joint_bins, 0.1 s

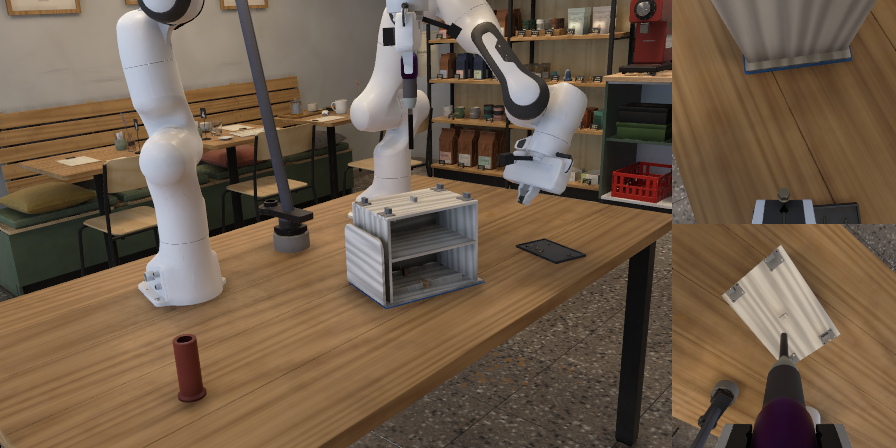R joints 48 -7 -3 104 -1 83 10, 430 10 1249, 0 0 -100, 57 -82 0, 36. L joints 13 13 -11 130 39 54 38, 552 274 919, -17 -47 -87, -91 42 -5, 2. Camera 1325 -1063 1343, -70 65 -30, 69 72 -6

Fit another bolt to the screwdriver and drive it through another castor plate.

128 128 128 129 128 127 128 85 127 124 131 129 140 140 127 0
